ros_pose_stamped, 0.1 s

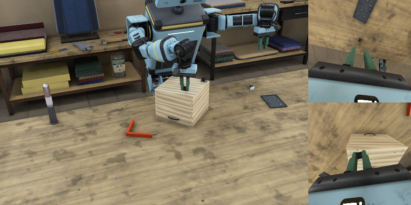R 652 -168 978, -10 6 -99, -56 -83 0, 15. L 443 396 1041, 0 0 -100, 1 -100 0, 27. Base. Camera 1904 -674 1622, -85 23 -47, 29 96 -5
right_pose: {position: {x: 0.6521, y: -0.1684, z: 0.9777}, orientation: {x: -0.955, y: 0.291, z: 0.056, w: 0.015}}
right_gripper: {position: 0.0155}
left_pose: {position: {x: 0.4432, y: 0.3960, z: 1.0406}, orientation: {x: 1.000, y: 0.006, z: 0.000, w: 0.001}}
left_gripper: {position: 0.0265}
base: {forward: 0.0000, left: 0.0000, turn_left: 0.000}

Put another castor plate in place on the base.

right_pose: {position: {x: 0.6554, y: -0.1645, z: 0.9757}, orientation: {x: -0.955, y: 0.291, z: 0.056, w: 0.015}}
right_gripper: {position: 0.0000}
base: {forward: -0.0001, left: -0.0001, turn_left: 0.000}
